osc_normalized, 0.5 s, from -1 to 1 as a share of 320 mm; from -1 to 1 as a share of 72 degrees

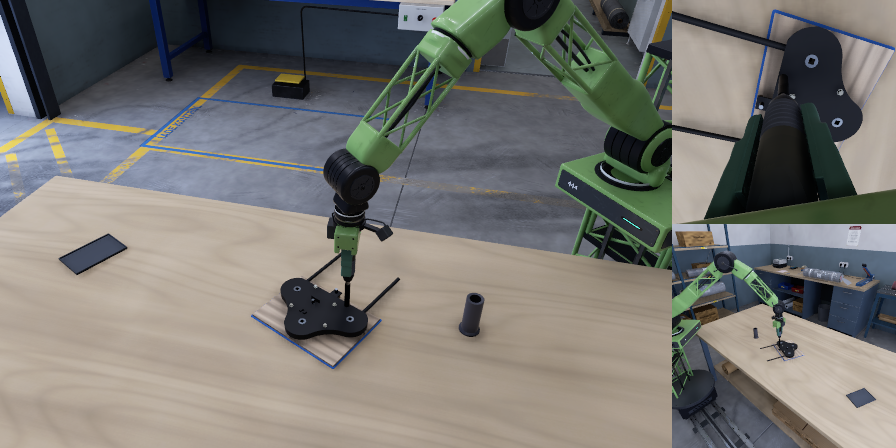R 943 20 138, 2 -1 -100, 55 83 0, 30. Base. Camera 1352 837 923, -34 -74 -59, -91 42 0

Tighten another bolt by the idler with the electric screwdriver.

[0.037, -0.017, 0.061, 0.000, 0.000, 0.000, 0.71, 0.000, 0.000, 0.000]
